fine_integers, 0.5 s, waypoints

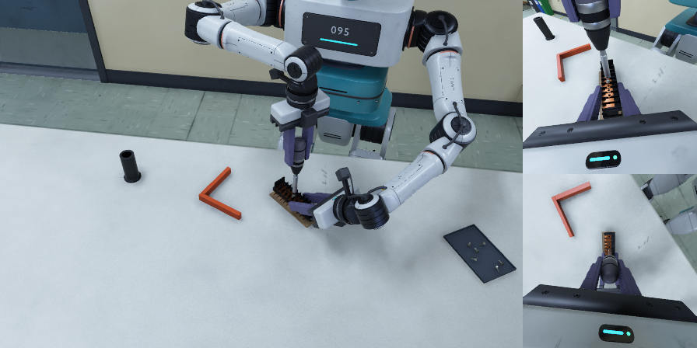R 464 -19 171, 0 0 -100, -76 66 0, 35. L 479 3 30, -44 -69 -58, -85 53 0, 38. Base. Camera 1307 172 961, -67 -23 -70, -32 95 0
46439,-1891,17144,-13034,28552,-20,3535,47860,318,3031,10878,-19617,5600,3824,0,0,0

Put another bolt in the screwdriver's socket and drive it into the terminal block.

46453,-1898,17221,-12840,28637,-56,2551,47934,357,2843,10942,-19716,5536,6424,1,-1,8
